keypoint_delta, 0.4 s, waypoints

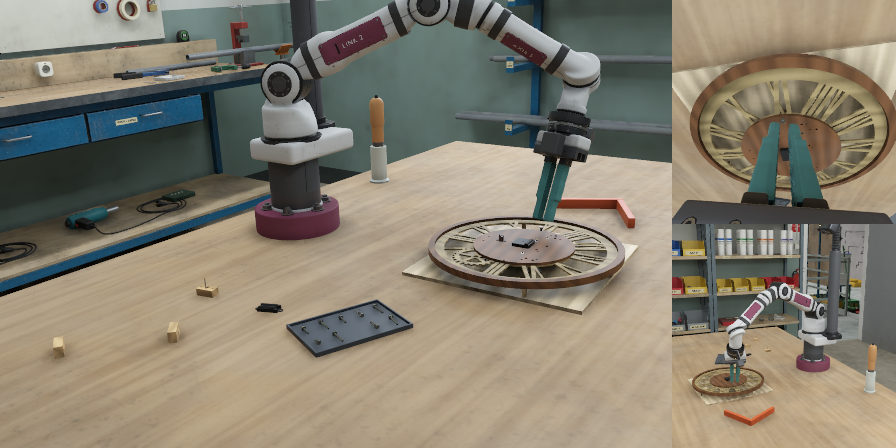R 338 367 1100, -28 93 -23, 63 1 -77, 10. Camera 428, -2 31 95, 100 6 0

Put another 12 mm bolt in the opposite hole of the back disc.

R414460384517508519531514538
